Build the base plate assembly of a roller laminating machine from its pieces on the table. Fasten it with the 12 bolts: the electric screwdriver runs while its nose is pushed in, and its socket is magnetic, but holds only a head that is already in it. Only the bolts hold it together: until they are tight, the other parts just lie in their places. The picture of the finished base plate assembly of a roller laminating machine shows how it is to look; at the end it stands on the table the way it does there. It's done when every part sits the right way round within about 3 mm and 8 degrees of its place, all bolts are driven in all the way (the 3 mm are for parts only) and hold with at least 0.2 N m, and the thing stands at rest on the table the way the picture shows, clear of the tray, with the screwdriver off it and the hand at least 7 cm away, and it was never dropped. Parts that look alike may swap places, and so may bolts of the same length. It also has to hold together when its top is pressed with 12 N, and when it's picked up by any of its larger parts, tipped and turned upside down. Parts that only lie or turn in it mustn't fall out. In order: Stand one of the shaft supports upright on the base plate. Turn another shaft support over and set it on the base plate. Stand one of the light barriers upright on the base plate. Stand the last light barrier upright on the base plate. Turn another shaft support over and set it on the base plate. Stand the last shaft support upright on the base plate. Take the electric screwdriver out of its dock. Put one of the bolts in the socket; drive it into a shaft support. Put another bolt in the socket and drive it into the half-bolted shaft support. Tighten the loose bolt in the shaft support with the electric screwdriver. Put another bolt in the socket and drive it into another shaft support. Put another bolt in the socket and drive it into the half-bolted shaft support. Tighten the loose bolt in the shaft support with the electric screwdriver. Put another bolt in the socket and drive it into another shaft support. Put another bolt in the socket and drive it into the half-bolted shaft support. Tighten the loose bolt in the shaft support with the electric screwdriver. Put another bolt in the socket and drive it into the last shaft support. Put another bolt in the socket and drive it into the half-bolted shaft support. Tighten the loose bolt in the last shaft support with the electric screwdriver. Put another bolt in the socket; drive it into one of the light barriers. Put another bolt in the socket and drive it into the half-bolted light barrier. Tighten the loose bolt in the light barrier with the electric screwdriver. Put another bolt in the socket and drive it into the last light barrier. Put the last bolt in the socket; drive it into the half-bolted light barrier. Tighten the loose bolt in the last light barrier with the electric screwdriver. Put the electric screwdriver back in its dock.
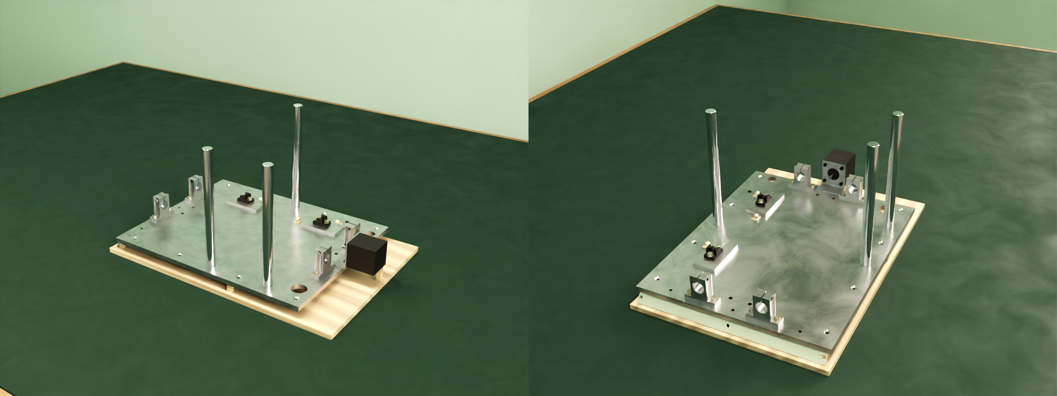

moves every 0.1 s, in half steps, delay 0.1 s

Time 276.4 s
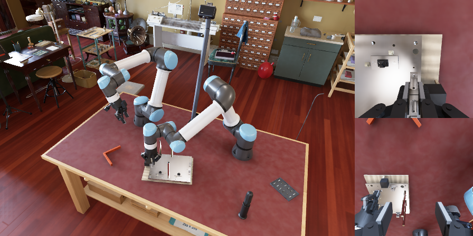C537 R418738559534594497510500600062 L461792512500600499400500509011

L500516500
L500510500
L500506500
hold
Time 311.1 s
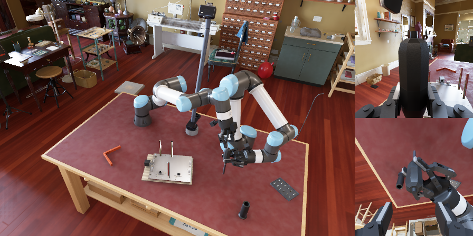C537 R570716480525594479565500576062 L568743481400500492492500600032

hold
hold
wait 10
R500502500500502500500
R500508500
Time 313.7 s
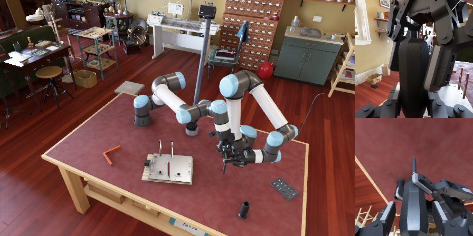C537 R570734480525594478566500575039 L568743481400500492492500600032

R500500500500500500490
R500500500500500500490
R500500500500500500490
hold
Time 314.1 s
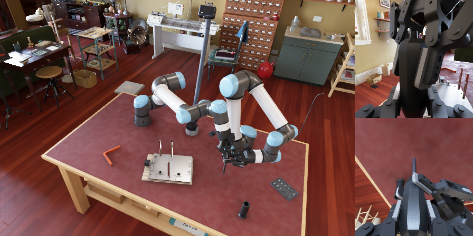C537 R570734480525594478566500575032 L568743481400500492492500600032

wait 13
L500500500500498500528
hold
hold
R500498500
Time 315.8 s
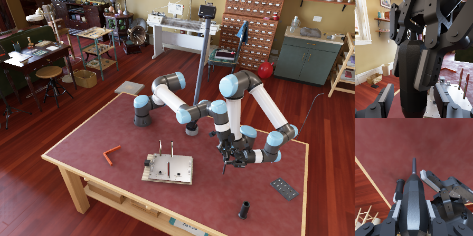C537 R570734480525594478566500575032 L568743481400500491491500600060

hold
hold
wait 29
L503500501
L509500501
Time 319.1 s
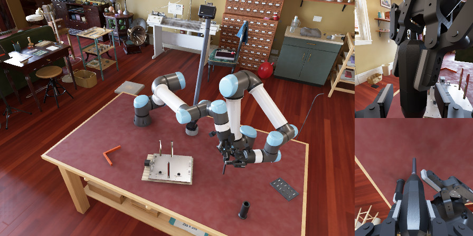C537 R570734480525594478566500575032 L568743481400500491491500600060

L520500501
L534500504
L545500505
L556500505499502498500
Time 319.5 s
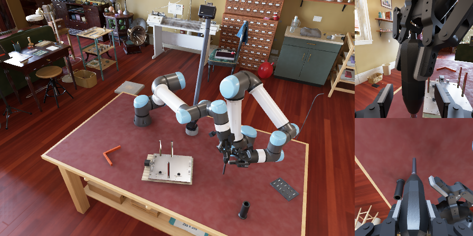C537 R570734480525594478566500575032 L574743482400500491491500600060

L564502504500506494496
L573504505499508487500
L579510505499512477489
L591518500501516465500
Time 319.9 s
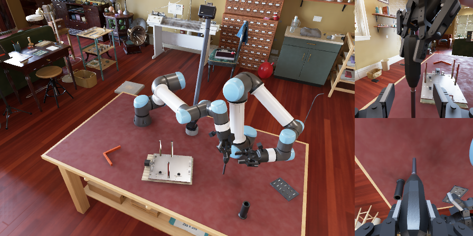C537 R570734480525594478566500575032 L589744483400507494494501600048

L597526500502516456490
L598530502506512450500
L600534501508506445490
L599536499510502444500
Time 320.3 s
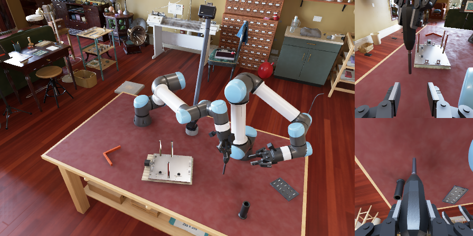C537 R570734480525594478566500575032 L610750483408540504503498600031

L599538499510496444490
L599542499510492444500
L599548499510486444492
L594552499511482446500
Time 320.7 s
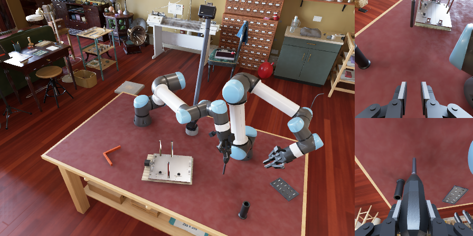C537 R570734480525594478566500575032 L633759483431572504496490599013

L594554497509480447496
L594554499509476447500
L592556499507474448500
L591560500505472448500
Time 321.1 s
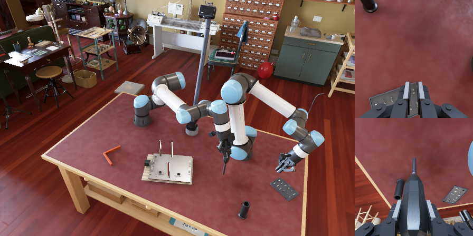C537 R570734480525594478566500575032 L653770482461592501475488596010

L586560500504470451500
L573554499504474455500
L556542499503480464500
L539528500501486476500
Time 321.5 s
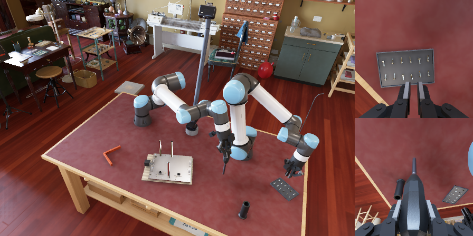C537 R570734480525594478566500575032 L670782482491600500453496588010

L522516500498492486500
L508508499499496492500
hold
hold
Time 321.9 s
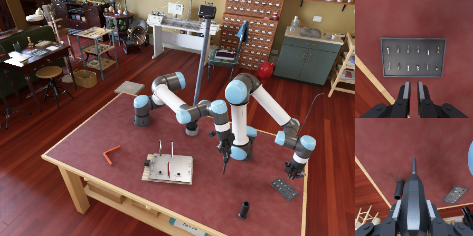C537 R570734480525594478566500575032 L674785482500600500448500585010

hold
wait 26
L498502501
L493508503500498500500
L483516507
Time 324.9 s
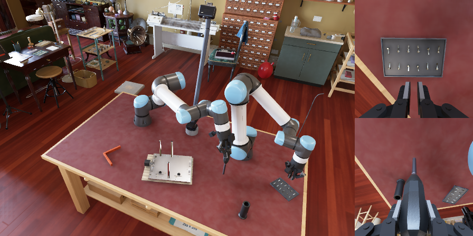C537 R570734480525594478566500575032 L674786482500600500448501586010

L470532510500496500500
L462546513500492500500
L462556513500492500500
L468556511499494498500
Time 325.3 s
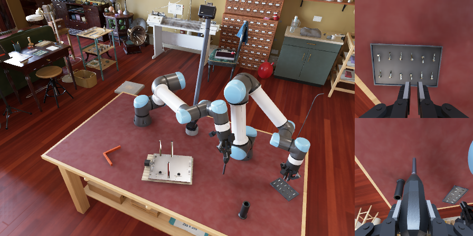C537 R570734480525594478566500575032 L668792484500600500445500584010

L479546506499496498500
L487534505
L496520501500498500500
L500510500
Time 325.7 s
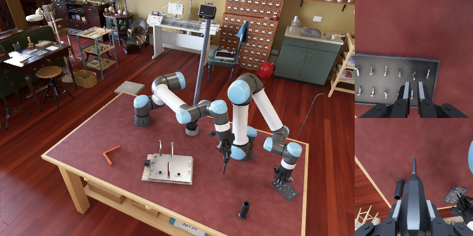C537 R570734480525594478566500575032 L663802486501600500442501582010

hold
hold
hold
hold
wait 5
